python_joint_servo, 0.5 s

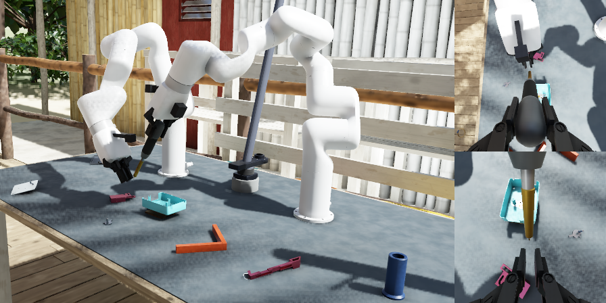R joints 111 -20 -97 141 26 37 -108, 440 -143 111, -9 57 -82, 99 17 1, 14. L joints 141 30 -115 126 59 62 -92, 416 -13 271, 8 -48 -87, -100 0 -9, 35. Camera 1287 1016 518, -74 -64 -22, -66 75 4
right.servo_j([1.930, -0.346, -1.699, 2.457, 0.454, 0.652, -1.885])
right.gripper.move(0.014)
left.servo_j([2.462, 0.523, -2.007, 2.201, 1.038, 1.088, -1.599])
left.gripper.move(0.035)

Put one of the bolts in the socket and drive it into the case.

right.servo_j([1.964, -0.800, -1.786, 2.613, 0.605, 0.337, -2.128])
right.gripper.move(0.080)
left.servo_j([2.450, 0.478, -1.963, 2.121, 0.813, 1.141, -1.860])
left.gripper.move(0.000)
